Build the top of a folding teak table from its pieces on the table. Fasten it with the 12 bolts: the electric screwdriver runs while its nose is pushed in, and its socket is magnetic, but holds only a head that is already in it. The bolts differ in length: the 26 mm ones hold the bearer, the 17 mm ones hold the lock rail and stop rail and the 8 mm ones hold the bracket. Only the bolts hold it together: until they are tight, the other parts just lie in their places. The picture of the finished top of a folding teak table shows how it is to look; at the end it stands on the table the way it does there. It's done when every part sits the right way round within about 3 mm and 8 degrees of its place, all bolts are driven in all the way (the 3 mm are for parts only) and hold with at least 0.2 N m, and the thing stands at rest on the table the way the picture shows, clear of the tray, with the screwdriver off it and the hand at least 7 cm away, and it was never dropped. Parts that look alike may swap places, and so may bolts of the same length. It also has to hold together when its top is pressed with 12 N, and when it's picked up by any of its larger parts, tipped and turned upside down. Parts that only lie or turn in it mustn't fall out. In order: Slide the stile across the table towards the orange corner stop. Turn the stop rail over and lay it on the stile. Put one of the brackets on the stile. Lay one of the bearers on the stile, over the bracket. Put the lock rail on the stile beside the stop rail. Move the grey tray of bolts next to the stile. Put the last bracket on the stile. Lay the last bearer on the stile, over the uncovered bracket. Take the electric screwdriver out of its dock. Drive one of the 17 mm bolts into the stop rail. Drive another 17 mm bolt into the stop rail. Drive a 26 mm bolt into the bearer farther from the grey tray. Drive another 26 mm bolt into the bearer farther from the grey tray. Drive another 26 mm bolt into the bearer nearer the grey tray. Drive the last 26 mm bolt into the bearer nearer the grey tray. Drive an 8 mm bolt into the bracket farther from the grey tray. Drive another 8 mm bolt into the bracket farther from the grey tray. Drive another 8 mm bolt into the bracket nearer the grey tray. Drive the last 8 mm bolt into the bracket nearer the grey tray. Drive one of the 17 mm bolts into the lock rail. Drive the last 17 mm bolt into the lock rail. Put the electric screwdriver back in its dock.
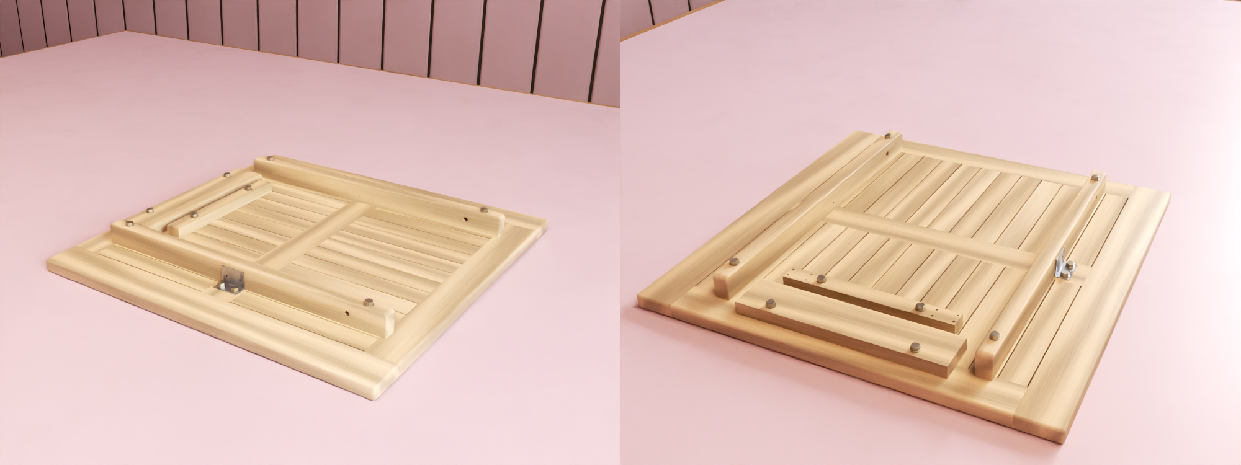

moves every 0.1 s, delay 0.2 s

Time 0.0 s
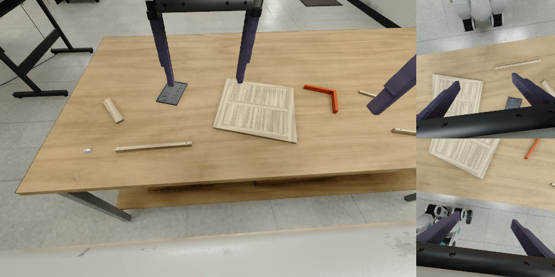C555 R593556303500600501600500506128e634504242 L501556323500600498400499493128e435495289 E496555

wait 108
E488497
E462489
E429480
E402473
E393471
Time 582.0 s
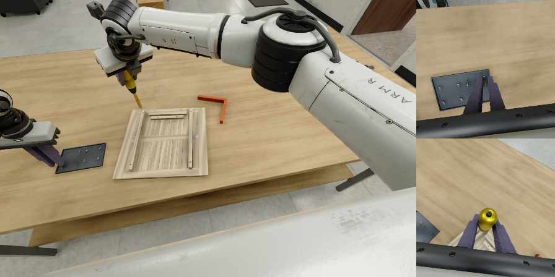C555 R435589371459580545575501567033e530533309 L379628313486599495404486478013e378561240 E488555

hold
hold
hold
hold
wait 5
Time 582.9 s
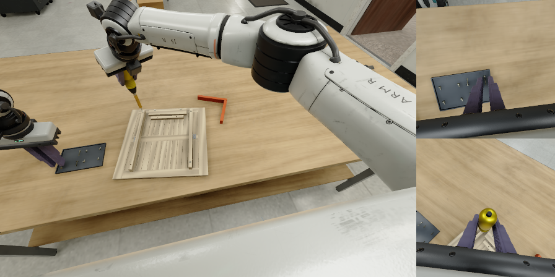C555 R435589371459580545575501567033e530533309 L379628313487599496404486478013e378561240 E488555

hold
hold
hold
hold
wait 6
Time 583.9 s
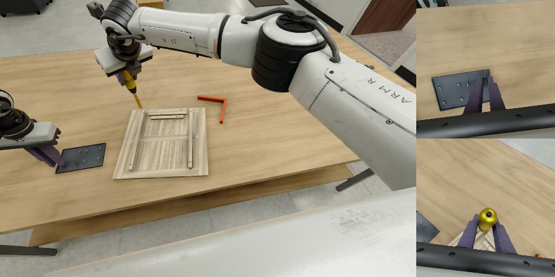C555 R435589371459580545575501567033e530533309 L379628313487599496404486478013e378561240 E488555

hold
hold
hold
hold
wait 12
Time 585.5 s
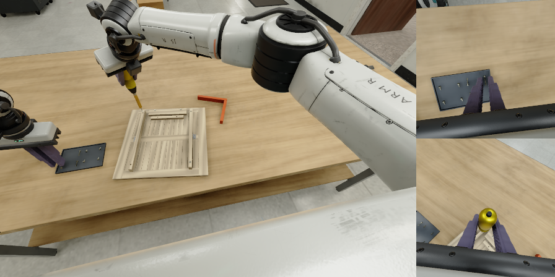C555 R435589371459580545575501567033e530533309 L379628313487599496404486478013e378561240 E488555

hold
hold
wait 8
L500502499
R500500500 L500509499
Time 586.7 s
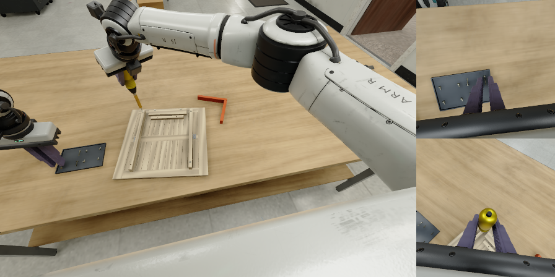C555 R435589371459580545575501567033e530533309 L379628313487599496404486478013e378561240 E488555

R499501500 L500514499
R499502499 L501511499
L501506499
R500501499
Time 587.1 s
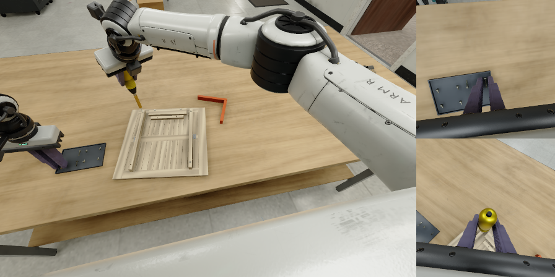C555 R434590371459580545575501567033e530533309 L379632313487599495404486478013e378562240 E488555

R500501500 L500501500500500500495
R499501499
R500500499 L500501500499500500495
R501500499 L500502499499500500497
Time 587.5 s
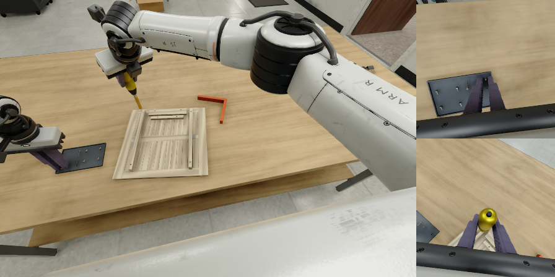C555 R434591370459580545575501567033e530534309 L379633313487599496404486478012e378563240 E488555

R503499500 L500501499500500500500
R502499501
R500499502
R498499501 L501500500
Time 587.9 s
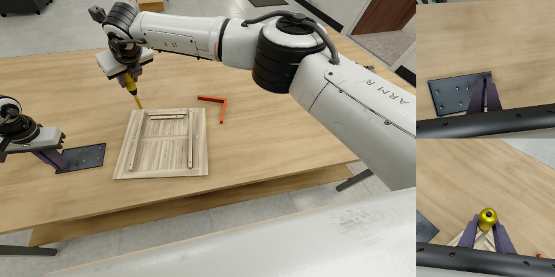C555 R435591370459580545575500567033e531534309 L379633313486599495404486478006e378563240 E488555

R498499500 L503499501
R500501499 L504499501
L504499501500500500505
R501501500
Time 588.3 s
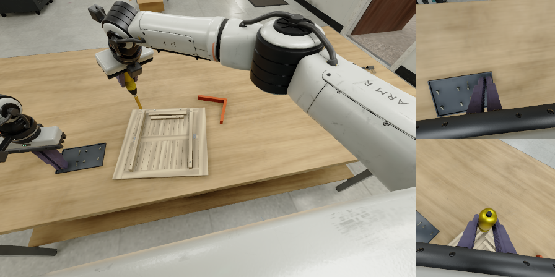C555 R434591371459580545575501567033e530534309 L380633313486599495404486478006e379563241 E488555

hold
hold
hold
hold
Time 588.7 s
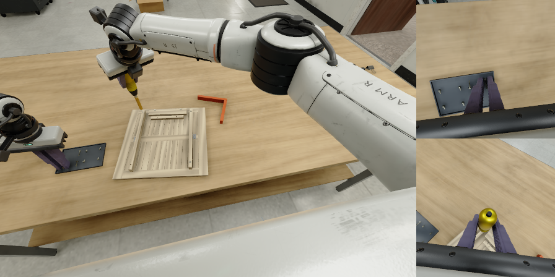C555 R435592371459580545575501567033e530534309 L380633313486599495404486478011e379563241 E488555

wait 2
L500499500
L500496500
L499494501501500498503
L498496504503500491500
L498498507505500487500
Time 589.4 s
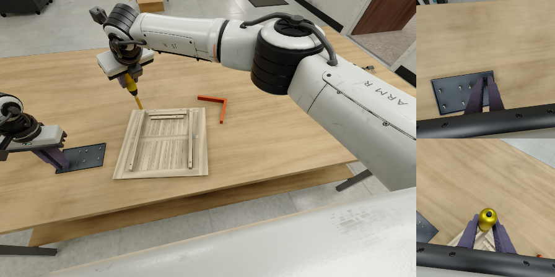C555 R435592371459580545575501567033e530534309 L380632313487599495404486478011e379563241 E488555

R500499499 L498499505504500492496
hold
hold
L501500500500500500506
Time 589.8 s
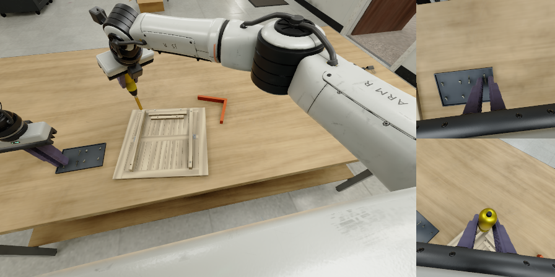C555 R435592370459580545574501567033e530534309 L380631315499600500403499477014e377562239 E488555

hold
hold
hold
hold
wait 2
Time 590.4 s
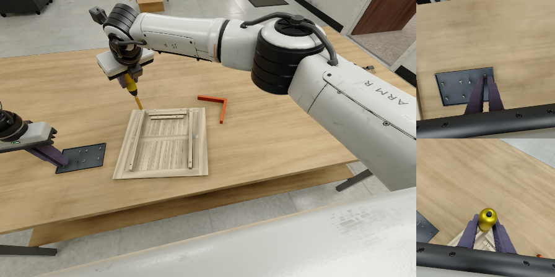C555 R435592370459580545575501567033e530534309 L380631315499600500403499477010e377562239 E488555

hold
hold
hold
hold
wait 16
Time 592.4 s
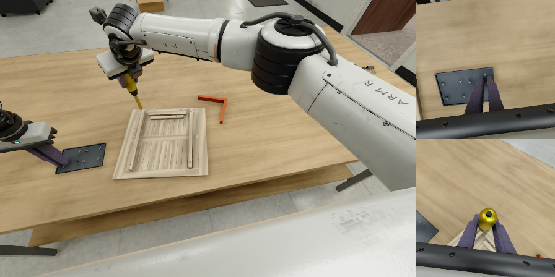C555 R435592370459580545575501567033e530534309 L380631315499600500403499477010e377562239 E488555

hold
hold
hold
hold
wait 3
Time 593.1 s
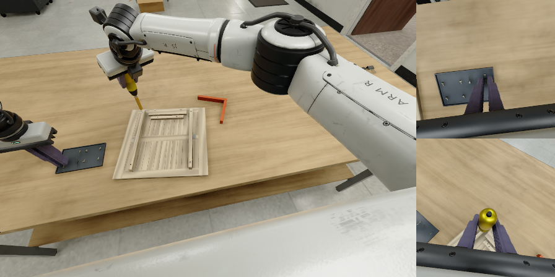C555 R435592370459580545575501567033e530534309 L380631315499600500403499477010e377562239 E488555

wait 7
R500500500 L500500499500501500500
R500504499 L501501499500506500500
R500507498 L502503499500510500500
R500507499 L502504500500512500500
R500504500 L502505500500511500500
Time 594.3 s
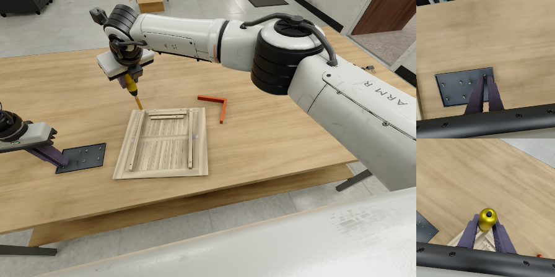C555 R435592370459580545575501567033e530535309 L380631315499600500402499481010e377562239 E488555

R499502499 L501504501
L500503501500501500496
R501500499
R503500500
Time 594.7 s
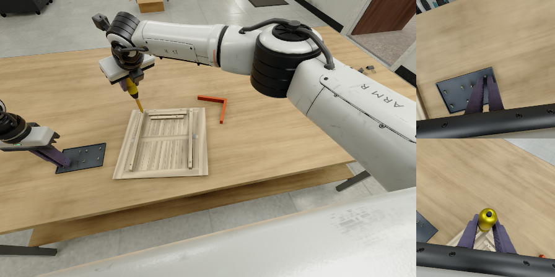C555 R435595370459580545575501567033e530536309 L381633315499600500400500495010e377562239 E488555

R502500502
R500500503
R498500501 L500501499500500500497
R498500499
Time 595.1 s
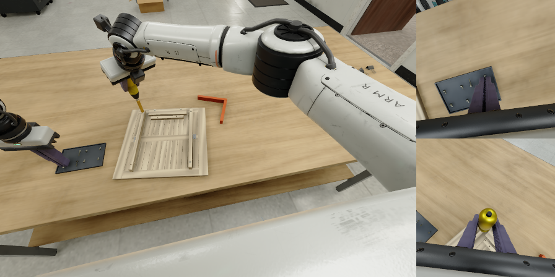C555 R435595370459579545575501567033e531536309 L381633315500600501400500495003e377562239 E488555

R499500498
R501500498 L500497500
R502499500 L500487501
R502499501 L502477502500498499500
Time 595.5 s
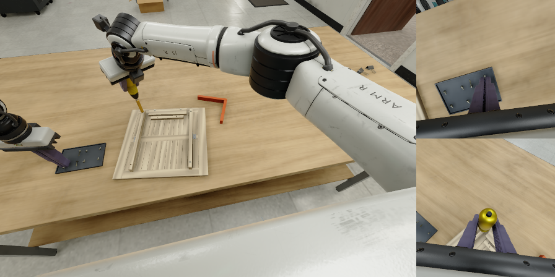C554 R434595370459580545575500567033e530536309 L381633315500600501400500495002e377562239 E488555

R501499502 L506473506501494497500
R499500502 L511477510501488494500e504499507
R498500500 L516487515502482490500
R499500498 L520497518502477488500
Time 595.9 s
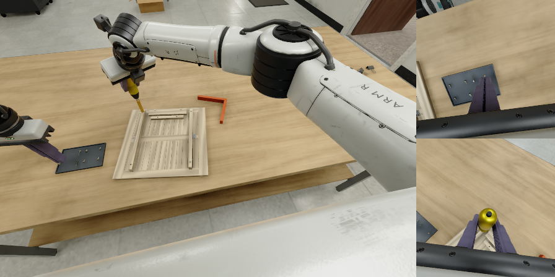C555 R435595371459580545575501567033e530536309 L382625317501600501400501491002e377560239 E488555

R501501498 L521500519501475487500
R501502500 L520499519500476486500
R501504500 L522499520500476485500
R500505500 L523499520499476485500
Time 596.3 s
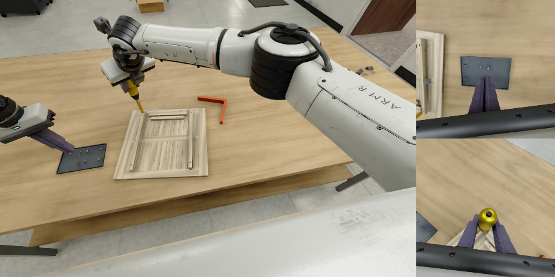C554 R435596370459579545575500567033e530537309 L390623324517598506410518460002e380563244 E488555

R500505500 L523499520497477485500
L522499519496477485500
R500505500 L522499520495478485500
L522499519494478484500
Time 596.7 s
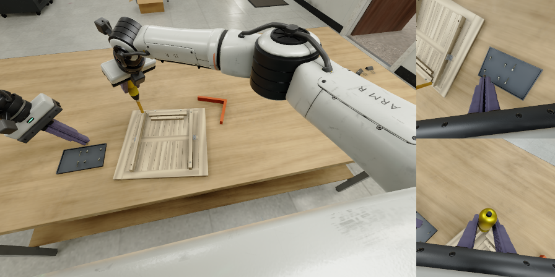C554 R435597370459579545575501567033e530537309 L399622332535593513436534431002e384566248 E488555

L522498519493478484500
L521498519493479483500
R501504500 L522497519492480483500
L522498518490481483500
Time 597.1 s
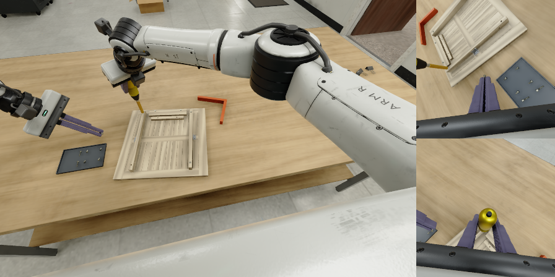C554 R435597370459579545575500567033e530537309 L409621341551584519472537412002e388569253 E488555

L521497520490482482500
R500505501 L521497520489482482500
L521497520488483482500
R500504500 L519499519488485483500
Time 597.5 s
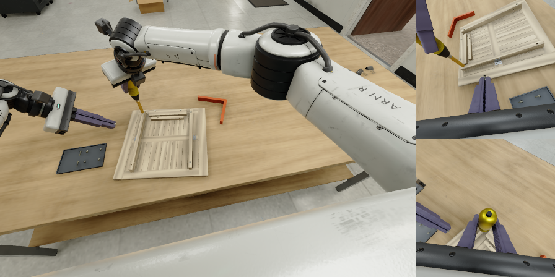C554 R435597370459579545574501567033e530537309 L419620349565571525508526404002e394570259 E488555

L515504516490488486500
R501504500 L510510511493492490500
L504517505497496495500
L500521500
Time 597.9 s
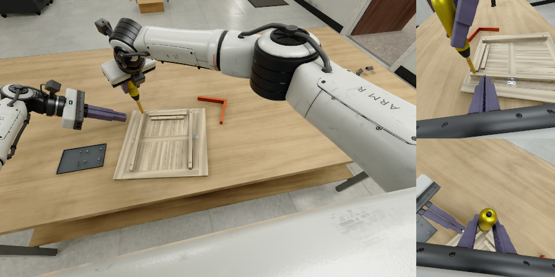C554 R435597370459579545575501567033e530537309 L427620357576558529533504406002e401570266 E488555

L499518500
L500513500
L501510500
L499507500
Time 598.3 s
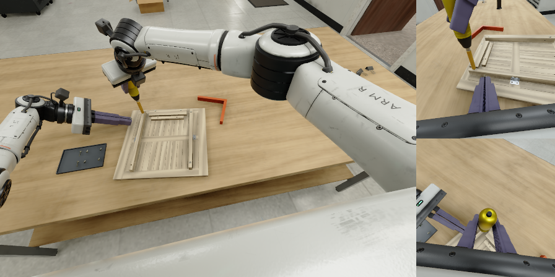C554 R435597370459579545574501567033e530537309 L428627358577555531537500407002e406568271 E488555

L500505500
hold
L500503500499500501500
hold
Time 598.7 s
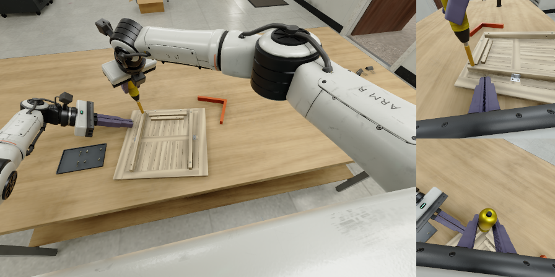C554 R435597370459579545574501567033e530537309 L428630358577555531537500407002e408566273 E488555

hold
hold
hold
hold
